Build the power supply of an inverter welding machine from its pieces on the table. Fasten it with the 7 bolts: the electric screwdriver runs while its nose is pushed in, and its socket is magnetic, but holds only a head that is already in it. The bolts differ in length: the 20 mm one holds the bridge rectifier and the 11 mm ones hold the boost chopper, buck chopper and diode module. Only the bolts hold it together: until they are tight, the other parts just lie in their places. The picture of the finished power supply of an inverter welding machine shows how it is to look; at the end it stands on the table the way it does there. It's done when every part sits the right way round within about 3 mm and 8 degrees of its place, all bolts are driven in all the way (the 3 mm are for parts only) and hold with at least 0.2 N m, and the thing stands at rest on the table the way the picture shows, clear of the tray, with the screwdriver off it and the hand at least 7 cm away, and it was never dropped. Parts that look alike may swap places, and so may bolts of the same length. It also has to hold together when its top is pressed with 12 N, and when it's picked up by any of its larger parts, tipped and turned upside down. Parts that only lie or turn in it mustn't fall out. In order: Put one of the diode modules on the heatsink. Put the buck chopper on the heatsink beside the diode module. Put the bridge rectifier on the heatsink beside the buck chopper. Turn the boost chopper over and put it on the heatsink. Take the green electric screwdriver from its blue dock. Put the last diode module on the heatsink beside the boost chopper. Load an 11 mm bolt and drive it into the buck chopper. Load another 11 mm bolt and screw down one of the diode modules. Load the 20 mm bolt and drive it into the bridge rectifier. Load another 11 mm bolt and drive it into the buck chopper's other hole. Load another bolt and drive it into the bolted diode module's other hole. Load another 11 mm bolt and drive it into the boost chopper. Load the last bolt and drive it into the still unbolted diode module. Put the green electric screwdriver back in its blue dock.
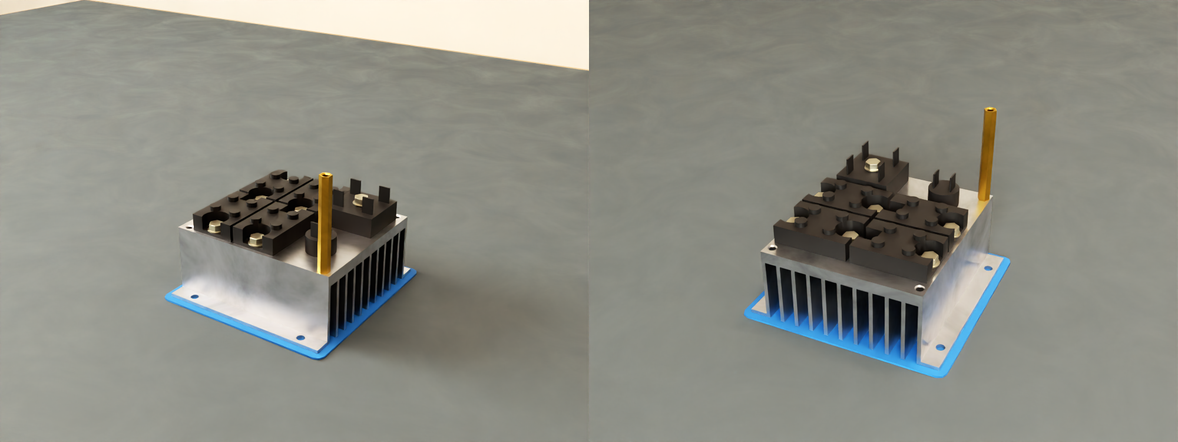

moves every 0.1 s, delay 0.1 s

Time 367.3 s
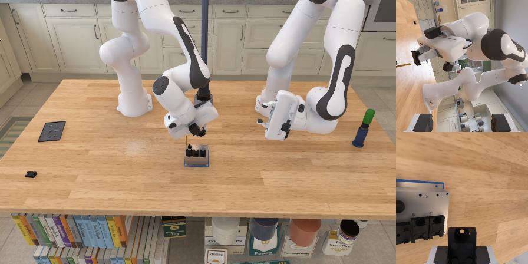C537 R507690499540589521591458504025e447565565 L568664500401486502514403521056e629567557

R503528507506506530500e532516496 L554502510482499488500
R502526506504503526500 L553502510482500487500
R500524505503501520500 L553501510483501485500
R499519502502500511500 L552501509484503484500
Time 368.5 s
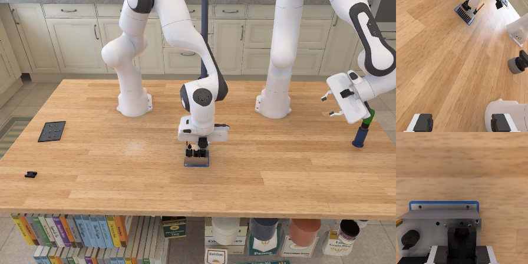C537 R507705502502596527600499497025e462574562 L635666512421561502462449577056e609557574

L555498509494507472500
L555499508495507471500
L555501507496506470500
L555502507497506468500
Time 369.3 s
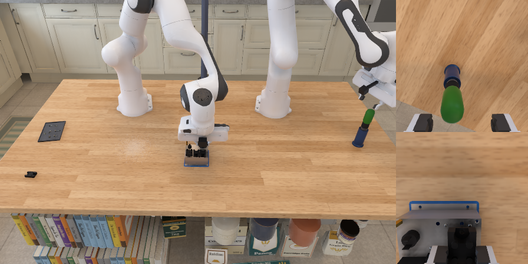C537 R507705502502596527600499497025e462574562 L678667519490599500452495588056e598556576

L515511502500501489500
L506507500
hold
L500500499
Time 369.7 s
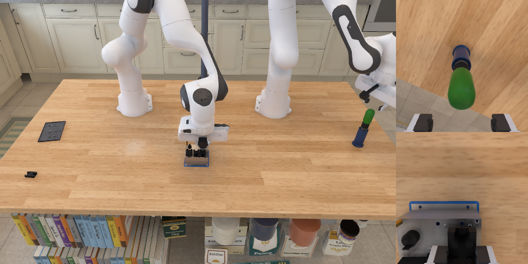C537 R507705502502596527600499497025e462574562 L682670519499600500453499588056e599556576

hold
hold
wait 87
R500501500 L500503500
L500507500
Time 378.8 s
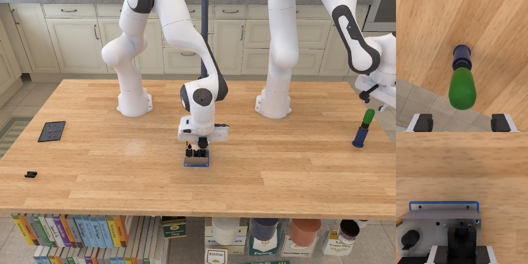C537 R508705502502596527600499497025e462574562 L682671519500600500453500588056e600556576

R500503500 L499513500
R500504500500501501500 L499517500
R500505500 L498520500
R501504500500500500500 L499520499
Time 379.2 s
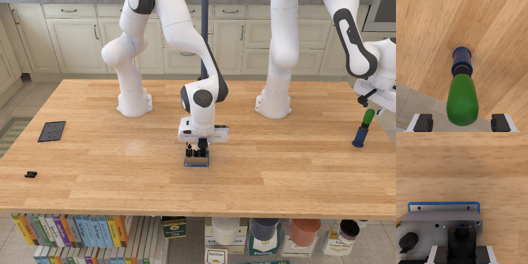C537 R507707502501596528600500496025e463575562 L682677519499600500453499588056e606556575

R500504500 L500518499
R500504501 L500516499
R500504500 L500511500
R500504500 L500507500500500500460
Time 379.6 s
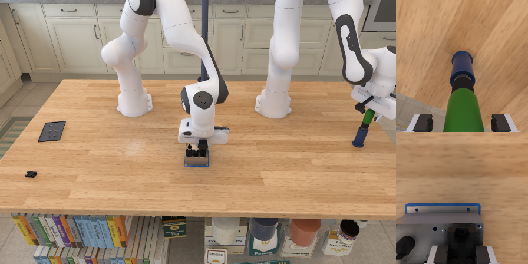C537 R508709502501596528600500496025e464576561 L682684519499600500453499588056e612557574

L501503500500500499460
R500502500 L500502501500500500460
L500500501500500500463
R501502499
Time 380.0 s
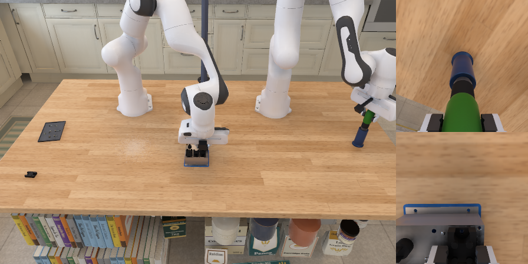C537 R508709502501596528600500496025e464576561 L682685519500600500453500588035e613557574

hold
hold
hold
hold
R501501499
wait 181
R501500500
hold
R501499499500500500514
R501499499500500500507
hold
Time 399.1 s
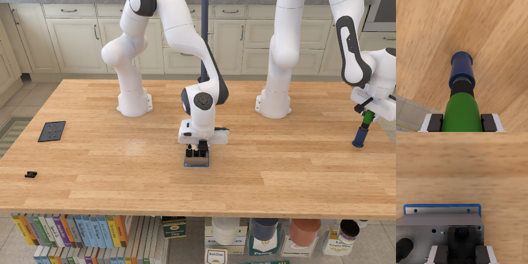C537 R508709502501596528600500496029e465577561 L682685519500600501453499588035e613557574

hold
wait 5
R499498501
R499494501
R498487501
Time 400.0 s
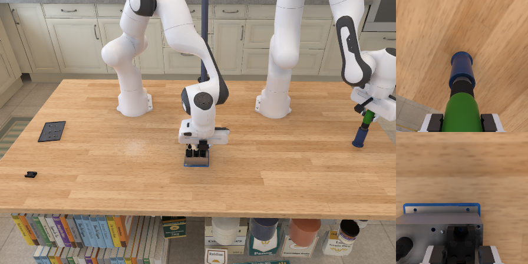C537 R508709502501596528600500496032e464576561 L682685519500600501453499588035e613557574

R497481501499500500496
R491476498497500500500
R481474495496500500500
R469475491496501500500
